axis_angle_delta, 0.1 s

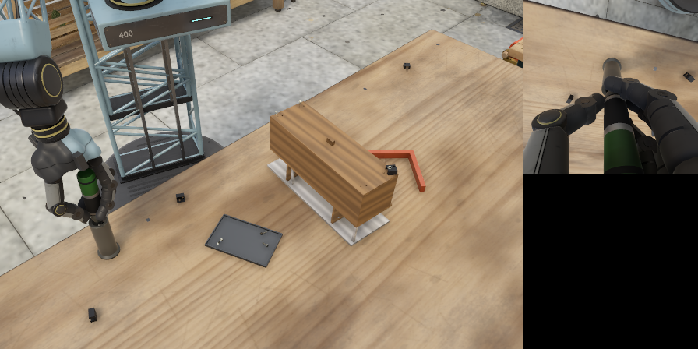R 650 -246 905, 16 10 -98, -46 89 1, 27, tips 0 -20 175, 30 -1 174, 0 30 178, -30 1 176. Base. Camera 1377 -184 1638, -65 28 -71, 39 92 0

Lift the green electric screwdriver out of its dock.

position: 0.0 0.0 3.0; gripper: 1.2; thumb: 0.0 1.5 -0.6; index: 0.0 0.0 0.0; middle: 0.0 -1.9 -0.6; ring: 0.0 0.0 0.0
base: 0.0 0.0 0.0
